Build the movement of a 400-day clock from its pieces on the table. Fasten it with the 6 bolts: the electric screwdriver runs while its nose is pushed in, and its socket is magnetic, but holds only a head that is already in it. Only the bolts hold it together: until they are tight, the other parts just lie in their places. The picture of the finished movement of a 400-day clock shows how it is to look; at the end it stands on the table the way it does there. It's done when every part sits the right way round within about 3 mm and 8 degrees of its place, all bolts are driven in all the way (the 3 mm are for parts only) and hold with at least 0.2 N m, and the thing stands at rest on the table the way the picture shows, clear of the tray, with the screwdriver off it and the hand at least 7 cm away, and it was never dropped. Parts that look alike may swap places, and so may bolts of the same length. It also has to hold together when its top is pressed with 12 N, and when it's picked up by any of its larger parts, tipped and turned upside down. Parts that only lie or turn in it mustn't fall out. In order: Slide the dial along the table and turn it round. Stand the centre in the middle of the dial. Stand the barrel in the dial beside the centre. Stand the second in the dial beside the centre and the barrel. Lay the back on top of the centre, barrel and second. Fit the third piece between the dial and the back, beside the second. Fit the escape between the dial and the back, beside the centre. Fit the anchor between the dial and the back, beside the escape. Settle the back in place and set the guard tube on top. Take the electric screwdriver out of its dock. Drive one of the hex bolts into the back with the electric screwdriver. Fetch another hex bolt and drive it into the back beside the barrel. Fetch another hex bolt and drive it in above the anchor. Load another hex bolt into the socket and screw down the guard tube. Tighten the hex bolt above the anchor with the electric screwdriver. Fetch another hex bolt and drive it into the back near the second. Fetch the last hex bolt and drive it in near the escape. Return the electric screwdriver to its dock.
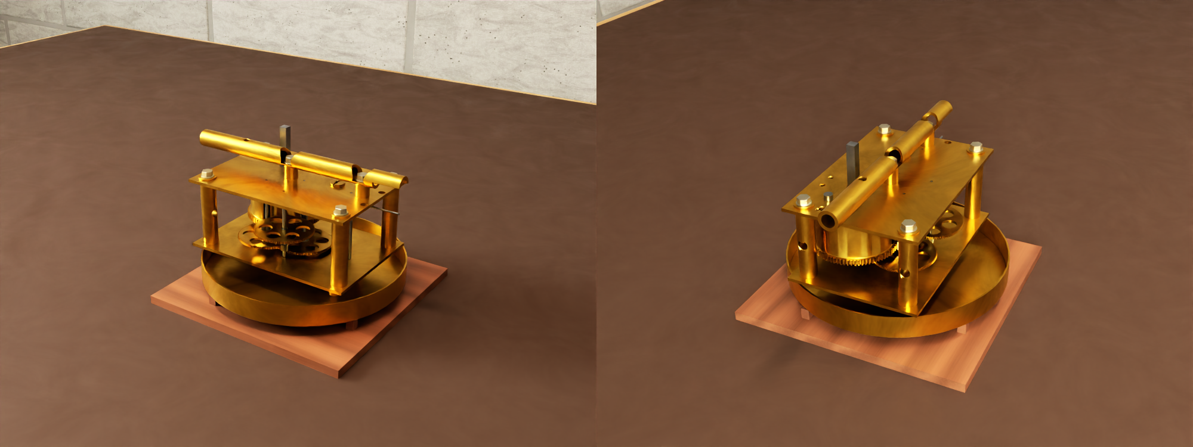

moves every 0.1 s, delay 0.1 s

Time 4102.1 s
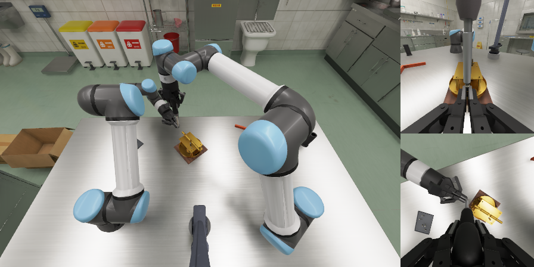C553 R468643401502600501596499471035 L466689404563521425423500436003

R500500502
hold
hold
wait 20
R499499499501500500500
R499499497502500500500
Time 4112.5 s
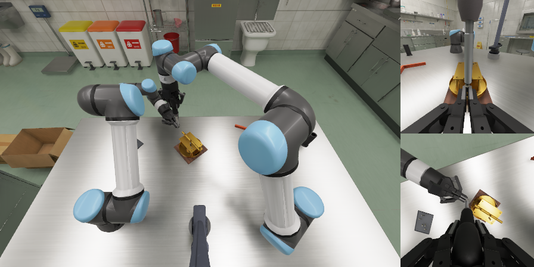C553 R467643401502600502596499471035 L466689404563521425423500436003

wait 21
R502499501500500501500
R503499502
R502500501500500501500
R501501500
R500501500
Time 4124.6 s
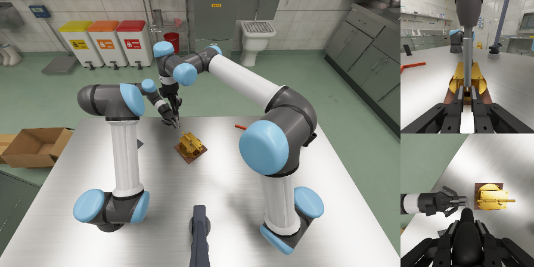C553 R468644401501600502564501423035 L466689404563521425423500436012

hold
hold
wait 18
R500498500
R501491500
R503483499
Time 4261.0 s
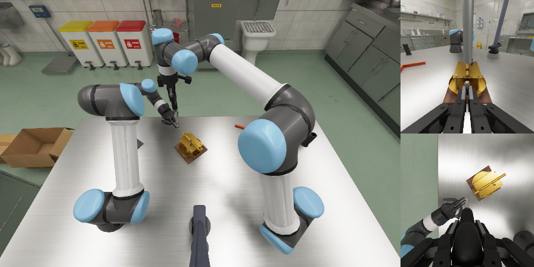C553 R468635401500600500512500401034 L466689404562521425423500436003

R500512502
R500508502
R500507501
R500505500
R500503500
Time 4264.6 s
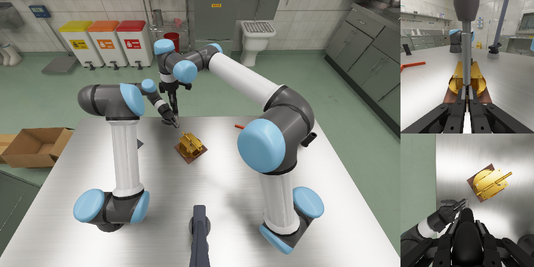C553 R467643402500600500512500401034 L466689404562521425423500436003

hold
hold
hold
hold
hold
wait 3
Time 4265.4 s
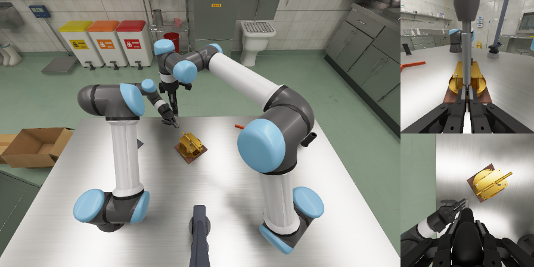C553 R467644402500600500512500401034 L466689404562521425423500436003

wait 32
R500500500
R500499499
R501498499
R501496500
R500496501
hold
hold
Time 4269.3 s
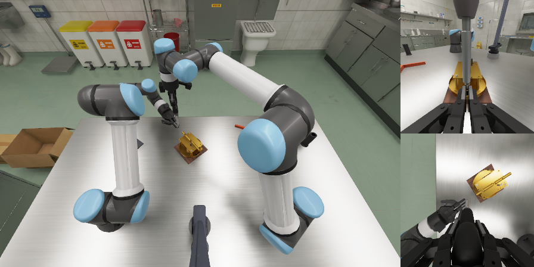C553 R468643402500600500512500401034 L466689404562521425423500436003

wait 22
R501500500499500500500
hold
R500501500
R499502500
R500502500
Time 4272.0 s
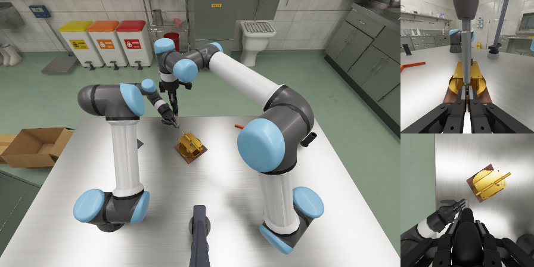C553 R468643402500600499512499401034 L466689404562521425423500436003

R500501500
hold
hold
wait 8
L500499500499500499500
hold
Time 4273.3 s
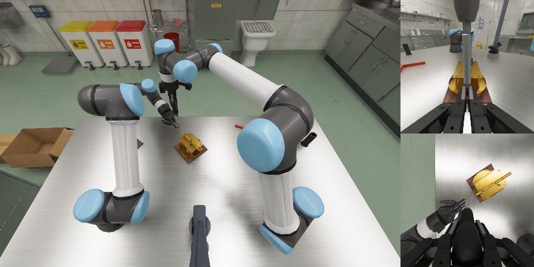C553 R468644402500600499512499401034 L466689404562521425423500436003

R500501500
L500499500500500500500
hold
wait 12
R500501500500496500500
R500501500500489500500
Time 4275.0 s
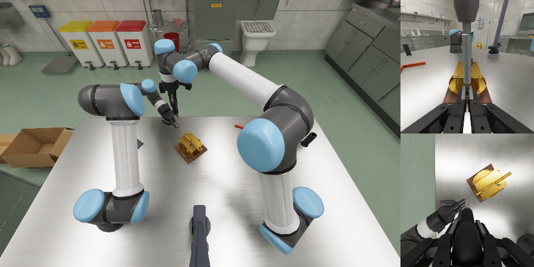C553 R468644402500600499512499401034 L466689404562520424423500436003

R500501500500484500500
R499499500500482500500
R499499500500482500500
R500499500500483500500
R500499499500488500500
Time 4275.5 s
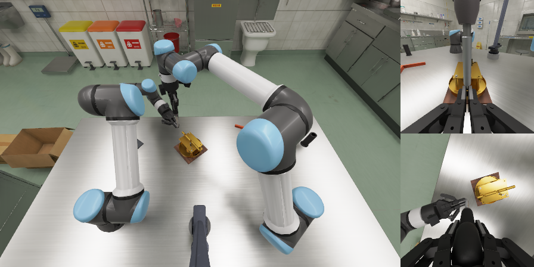C553 R467644402500600499542499409034 L466689404562520424423500436003

R500499500500499500500
R500499500499501500500
R500499500499493500500
R500499499500485500500
R500499500500482500500
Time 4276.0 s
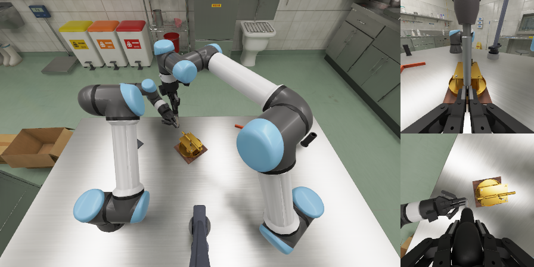C553 R467644402500600499553499415034 L466689404562520424423500436003

R500499500499486500500
R500499500499495500500
R500499499499501500500
hold
R500499500499501500500
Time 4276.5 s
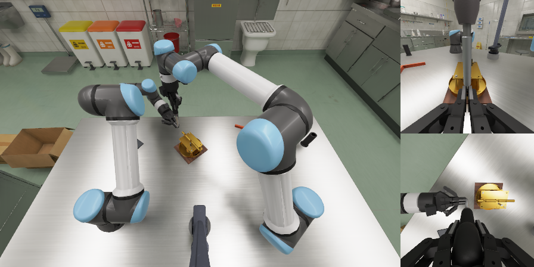C553 R467644402500600499565499424034 L466689404562520424423500436003

hold
hold
R500499499
hold
hold
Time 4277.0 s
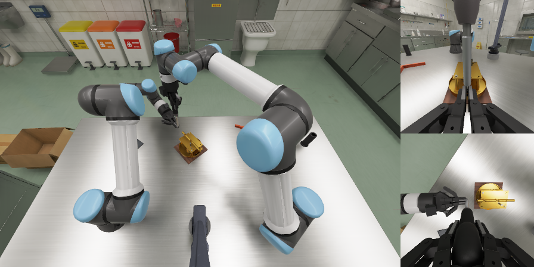C553 R467644402500600499564499423034 L466689404562520424423500436003

hold
hold
L500500500500500500506
hold
hold
hold
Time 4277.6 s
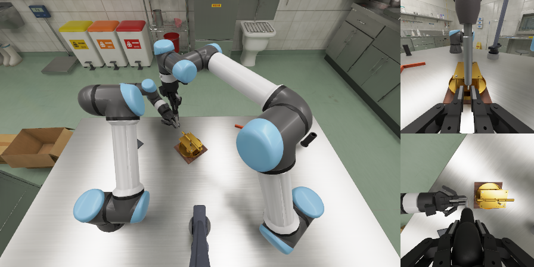C553 R467644402500600498564499423034 L466689404562520424423500436012

hold
hold
hold
hold
hold
hold
hold
R500499500501500500500
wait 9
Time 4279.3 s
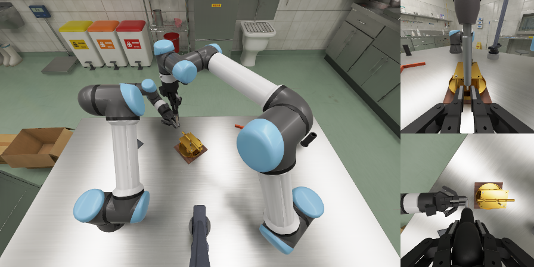C553 R467644402500600499564499423034 L466689404562520424423500436012

hold
hold
hold
hold
hold
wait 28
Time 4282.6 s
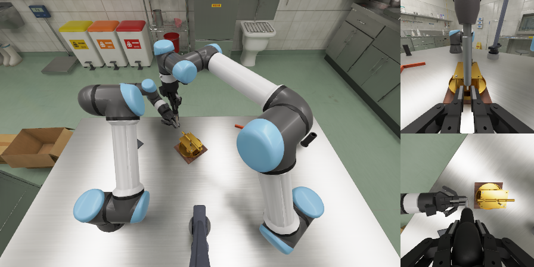C553 R467644402500600499564499423034 L466689404562520424423500436012

hold
hold
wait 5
R500497500
R500489500
R502482499
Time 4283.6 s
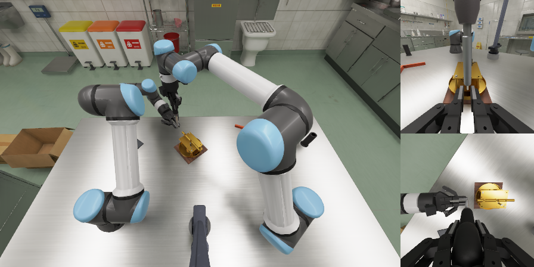C553 R467644402500600499564499423034 L466689404562520424423500436012

R509483489
R517490479
R521495473
R522498472
R518501477500500500500
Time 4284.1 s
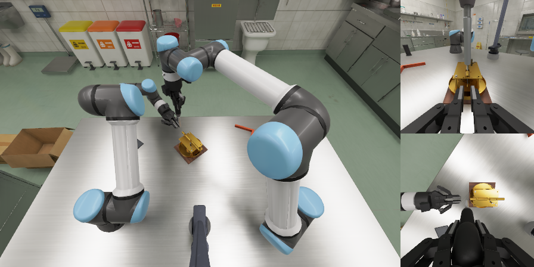C553 R473638394500600499564500423034 L466689404562520424423500436012

R513505484
R507508491
R503509497
R500506500
hold
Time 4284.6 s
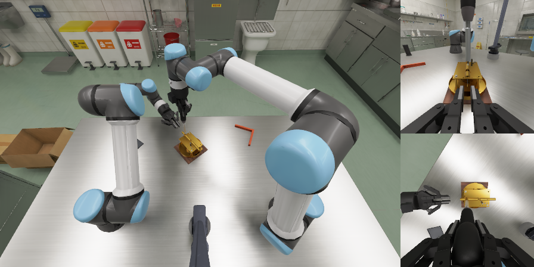C553 R480641387500600500564500423034 L466689404562520424423500436012

R500499500501500500500
hold
hold
hold
hold
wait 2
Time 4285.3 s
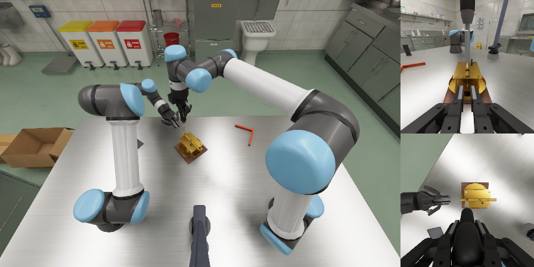C553 R479642387500600500564500423034 L466689404562520424423500436012

hold
hold
hold
hold
hold
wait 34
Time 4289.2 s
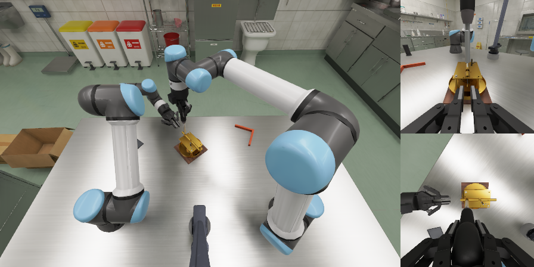C553 R479642387500600500564500423034 L466689404562520424423500436012

hold
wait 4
R499504501
R498512502499500499500
R499513501
hold
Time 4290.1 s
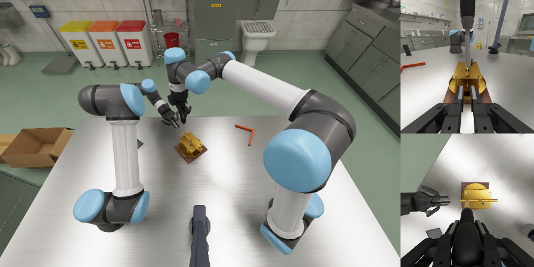C553 R479646387501600499564499423034 L466689404562520424423500436012

L500500500
R500499500
hold
hold
hold
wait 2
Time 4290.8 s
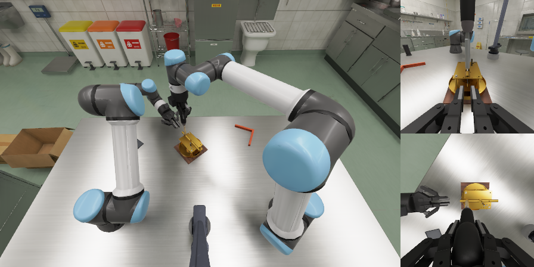C553 R479646387501600499564499423034 L466689404562520424423500436012

hold
hold
hold
hold
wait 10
R500500501
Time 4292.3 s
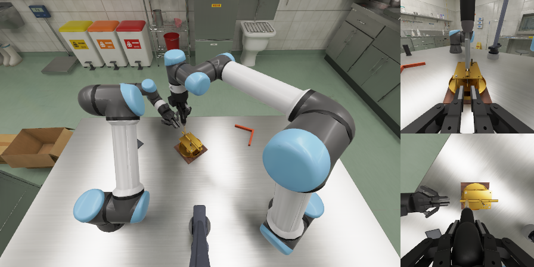C553 R479646387501600499564499423034 L466689404562520424423500436012

R500502501
R500504500
R500504500
R500505500
R500506500
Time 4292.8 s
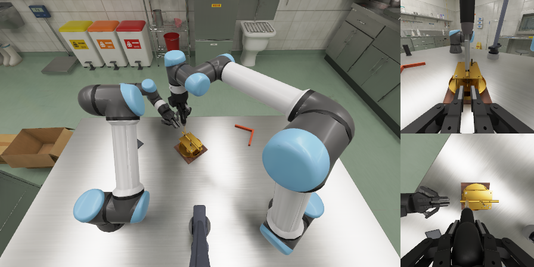C553 R479647388501600500564499423034 L466689404562520424423500436012

hold
R500506499
hold
hold
hold
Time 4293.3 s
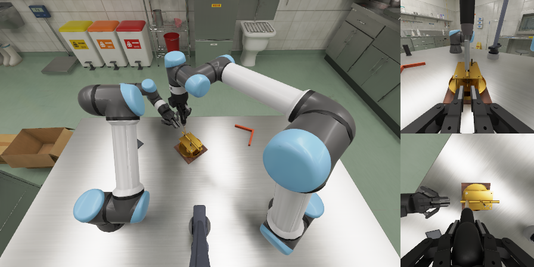C553 R479647388501600501564500423034 L466689404562520424423500436012

hold
hold
hold
hold
hold
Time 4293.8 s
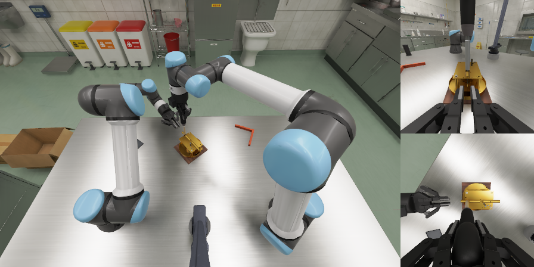C553 R479648388500600500564500423034 L466689404562520424423500436012

hold
hold
hold
hold
hold
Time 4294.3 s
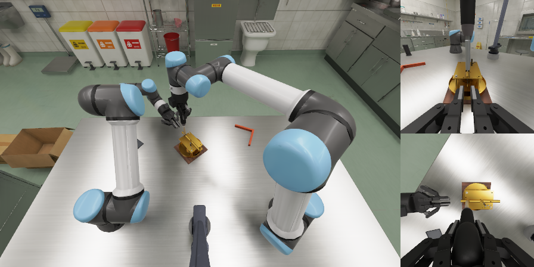C553 R479648388500600500564500423034 L466689404562520424423500436012

hold
hold
hold
hold
hold
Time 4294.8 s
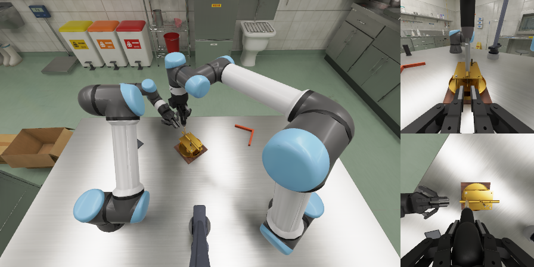C553 R479649388501600500564499423034 L466689404562520424423500436012

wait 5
R500499500
R500496500
R500493500
R500490501
R500490500
R500491500
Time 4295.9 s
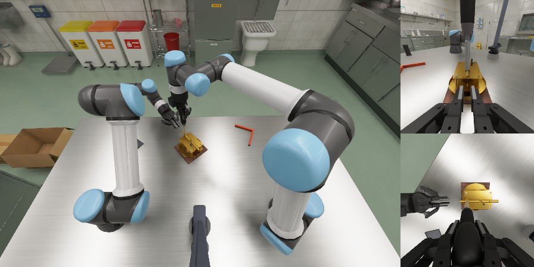C553 R479647388501600499564499423034 L466689404562520424423500436012

R500494500
R500497500
hold
hold
hold
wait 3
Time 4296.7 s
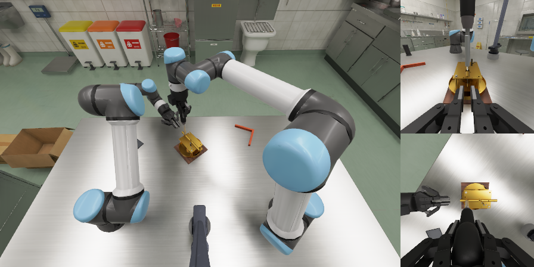C553 R479644388501600499564499423034 L466689404562520424423500436012

hold
hold
hold
hold
hold
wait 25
